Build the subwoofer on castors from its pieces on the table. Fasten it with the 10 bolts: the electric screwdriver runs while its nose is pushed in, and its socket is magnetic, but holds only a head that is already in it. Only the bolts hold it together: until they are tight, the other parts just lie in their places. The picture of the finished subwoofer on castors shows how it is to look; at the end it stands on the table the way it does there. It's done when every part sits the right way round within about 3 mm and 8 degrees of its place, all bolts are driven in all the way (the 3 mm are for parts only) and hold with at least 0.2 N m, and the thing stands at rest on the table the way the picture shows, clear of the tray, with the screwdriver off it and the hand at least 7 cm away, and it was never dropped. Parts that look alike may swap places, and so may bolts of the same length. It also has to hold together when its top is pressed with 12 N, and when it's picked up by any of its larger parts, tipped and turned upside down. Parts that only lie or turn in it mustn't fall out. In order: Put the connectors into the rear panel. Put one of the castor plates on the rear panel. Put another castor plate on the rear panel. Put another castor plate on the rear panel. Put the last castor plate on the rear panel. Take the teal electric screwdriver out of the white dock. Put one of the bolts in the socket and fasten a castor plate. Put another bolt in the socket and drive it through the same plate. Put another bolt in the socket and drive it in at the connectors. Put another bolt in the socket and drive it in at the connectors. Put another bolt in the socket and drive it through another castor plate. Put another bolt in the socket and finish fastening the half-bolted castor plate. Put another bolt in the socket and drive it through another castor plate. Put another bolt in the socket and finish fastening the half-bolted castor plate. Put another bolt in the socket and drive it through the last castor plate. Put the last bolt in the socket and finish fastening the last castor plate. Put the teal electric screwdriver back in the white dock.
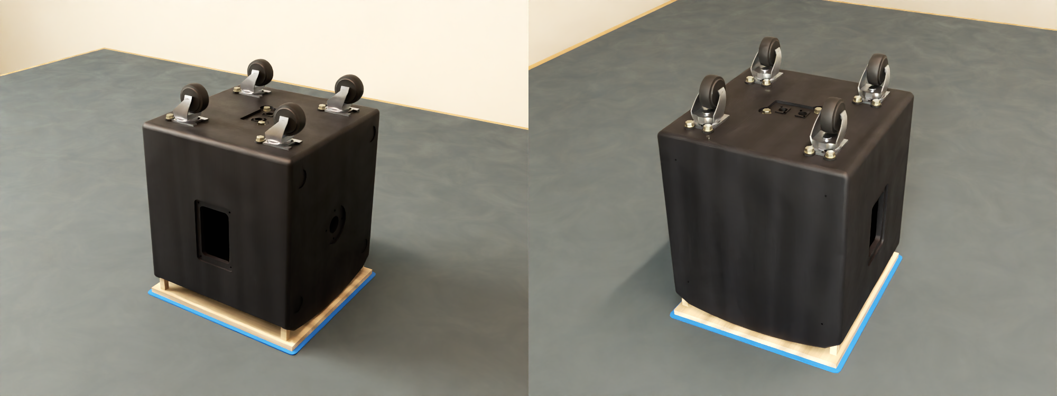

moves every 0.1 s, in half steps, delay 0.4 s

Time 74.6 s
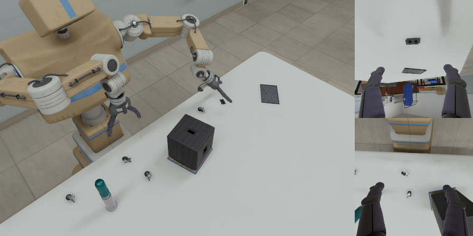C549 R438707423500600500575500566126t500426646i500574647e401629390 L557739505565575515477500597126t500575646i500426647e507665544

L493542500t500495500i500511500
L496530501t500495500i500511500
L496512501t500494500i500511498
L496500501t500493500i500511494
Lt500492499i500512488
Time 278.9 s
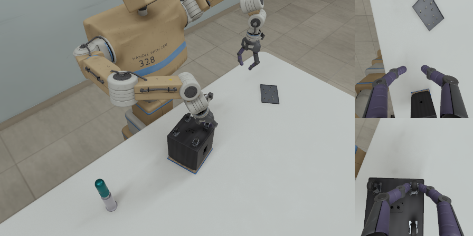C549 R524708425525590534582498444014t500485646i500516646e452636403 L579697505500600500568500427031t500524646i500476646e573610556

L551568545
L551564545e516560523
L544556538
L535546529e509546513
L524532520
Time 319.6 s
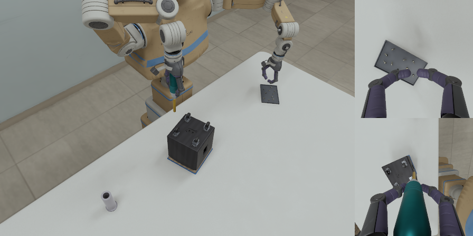C549 R493666432499600500448500586026t500478646i500520646e435592440 L619742528487599495461499592010t500514630i500487631e614650578

hold
hold
hold
hold
hold
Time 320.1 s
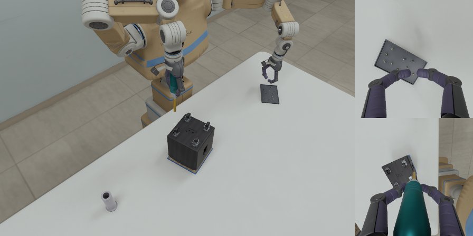C549 R493666432499600500448500585026t500478646i500520646e436592440 L619742528487599496461499592010t500514630i500487631e615650579

hold
hold
hold
hold
hold
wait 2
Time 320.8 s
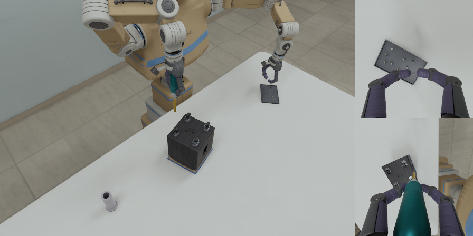C549 R493666431500600500448500586026t500478646i500520646e436592440 L619742528487599496461499592010t500514630i500487631e615650579

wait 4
L498504501
L499520498
L500538497
L500546497
L499544498499500498500
L499536498
L497524500
L498510501
hold
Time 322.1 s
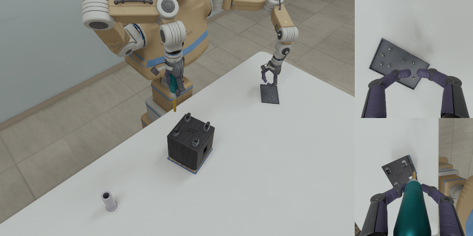C549 R493666431500600500448500586026t500478646i500520646e436592440 L620748528487599496461499592010t500514630i500487631e614654576

hold
hold
Ri500463479
hold
hold
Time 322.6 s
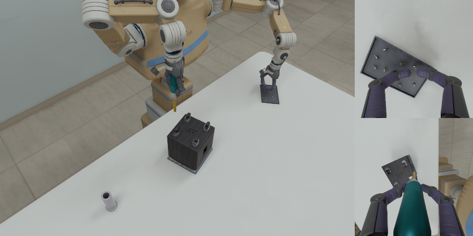C549 R493666431500600500448500586026t500478646i500520646e436592440 L620755527488599495461499592010t500514630i500487631e614657575

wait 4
L498500501
L496504501500498500500
L496508501
L497508502500496500500
L497508502
L498506501499498498500
L498506501
L498506501
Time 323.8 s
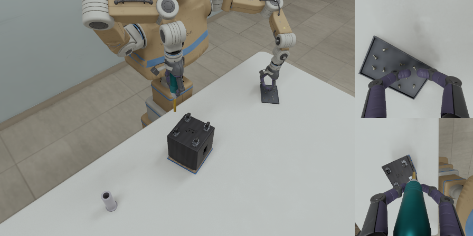C549 R493666431500600500448500585026t500478646i500520646e436592440 L620756527488599495460499592010t500514630i500487631e614658575

L497506502
L497506502
L498496501
Lt500501501
hold
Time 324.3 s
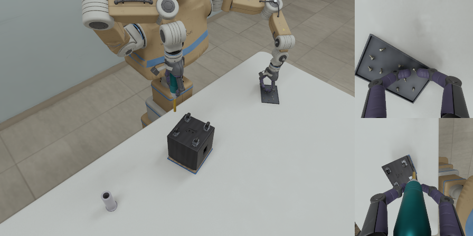C549 R493666431500600500448500586026t500478646i500520646e436592440 L619759527488599495459500591010t500514630i500487631e614660575

hold
hold
hold
Lt500496500i500504500
L497498502t500495500i500505500
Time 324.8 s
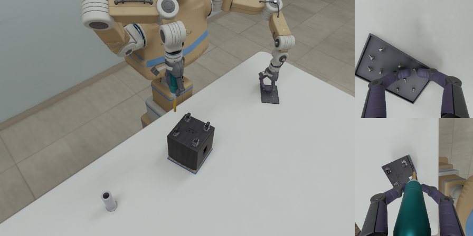C549 R493666431500600500448500585026t500478646i500520646e436592440 L620759527488599495459500591011t500514630i500486631e614660575

Lt500495500i500505500
Lt500496500i500505500
L498498501t500497500i500505500
Lt500497500
Lt500500499i500501499
Lt500499498i500504497
Lt500497498i500506496
